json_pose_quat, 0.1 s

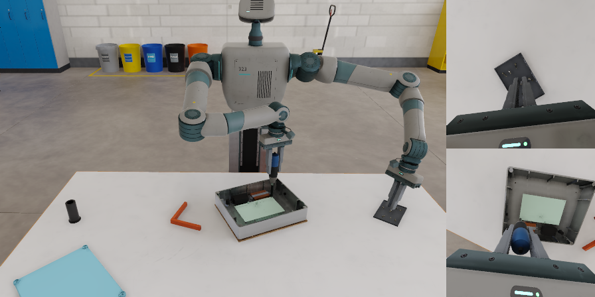R 384 76 167, 0 0 -100, 40 -92 0, 37. L 457 567 39, 10 -19 -98, -87 -50 1, 10. Base. Camera 1604 -110 896, -89 -2 -46, -2 100 -1
{"right": {"position": [0.384, 0.076, 0.167], "rotation": [0.002, 0.979, 0.203, 0.001], "gripper": 0.037}, "left": {"position": [0.457, 0.567, 0.039], "rotation": [0.056, 0.861, -0.498, 0.090], "gripper": 0.010}, "base": [0.000, 0.000, 0.000]}

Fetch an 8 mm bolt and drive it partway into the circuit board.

{"right": {"position": [0.385, 0.074, 0.168], "rotation": [0.002, 0.979, 0.203, 0.002], "gripper": 0.000}}
